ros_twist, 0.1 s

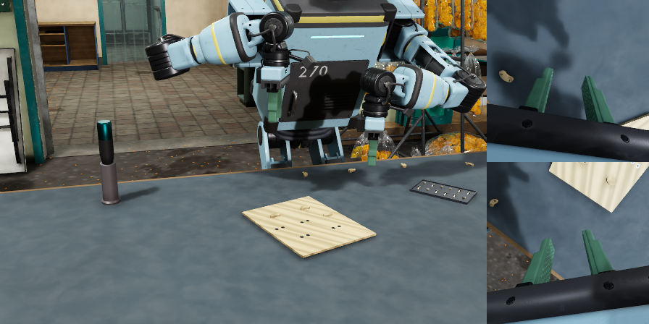R 441 -280 223, 0 0 -100, 87 -50 0, 39. L 416 6 78, 1 1 -100, 88 -48 1, 39. Base. Camera 1589 -647 513, -92 23 -32, 24 97 0

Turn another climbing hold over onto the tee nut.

right_twist: {linear: {x: 0.000, y: 0.000, z: 0.000}, angular: {x: 0.00, y: 0.00, z: 0.00}}
right_gripper: {position: 0.039}
left_twist: {linear: {x: -0.191, y: 0.006, z: -0.051}, angular: {x: -0.08, y: 0.03, z: -1.04}}
left_gripper: {position: 0.039}
cmd_vel: {linear: {x: 0.000, y: 0.000}, angular: {z: 0.00}}
